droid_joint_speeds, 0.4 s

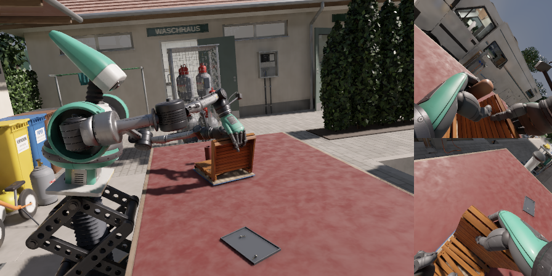R joints 107 6 -89 64 71 -96 125, 629 19 167, 5 33 -94, 42 -86 -28, 1, tips 20 41 124, 20 65 122, 2 49 124, -13 58 121, -29 103 103. L joints 40 44 -32 98 103 -14 40, 640 115 199, 23 -97 0, -97 -23 0, 31, tips 15 -23 124, 21 -69 125, 4 -69 125, -12 -71 122, -28 -93 108. Torso joints 180. Base. Camera 359 -1144 481, 12 97 -22, 99 -14 -9

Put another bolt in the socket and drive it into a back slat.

[0.00, 0.00, 0.00, 0.00, 0.00, 0.00, 0.00, 1.00, 0.002, 0.003, -0.002, 0.000, -0.003, -0.002, 0.000, -0.003, -0.001, 0.000, 0.003, 0.001, 0.000, 0.000, 0.000, 0.00, 0.00, 0.00, 0.00, 0.00, 0.00, 0.00, 0.87, 0.003, -0.030, -0.008, -0.001, 0.021, -0.006, 0.000, 0.012, -0.002, 0.000, 0.004, 0.000, 0.001, 0.000, 0.001, 0.000, 0.000, 0.000, 0.000]
